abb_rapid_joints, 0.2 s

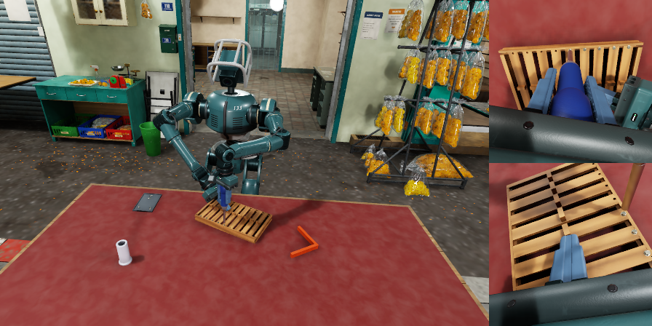R joints 98 4 -139 89 -45 -15 -26, 496 111 817, 33 75 -58, 92 -40 0, 0. L joints 89 19 -85 61 -93 92 10, 587 122 932, 1 -1 -100, -53 -85 0, 36. Torso joints 355. Base. Camera 1544 399 1625, -87 -18 -47, -22 98 3
T_ROB_R: MoveAbsJ [97.8,3.8,-139.5,89.1,-45.0,-14.8,-25.7], vmax, fine, tool0;
T_ROB_R: g_MoveTo 0.0;
T_ROB_L: MoveAbsJ [88.7,19.0,-85.4,61.4,-92.9,92.2,10.5], vmax, fine, tool0;
T_ROB_L: g_MoveTo 35.5;
Set_torso [355.3];
Set_base [0.0,0.0,0.0];

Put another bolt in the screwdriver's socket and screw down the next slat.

T_ROB_R: MoveAbsJ [98.8,3.6,-139.9,89.8,-44.1,-14.4,-25.6], vmax, fine, tool0;
T_ROB_R: g_MoveTo 0.4;
T_ROB_L: MoveAbsJ [89.8,19.1,-85.0,61.6,-92.4,93.3,10.6], vmax, fine, tool0;
T_ROB_L: g_MoveTo 0.0;
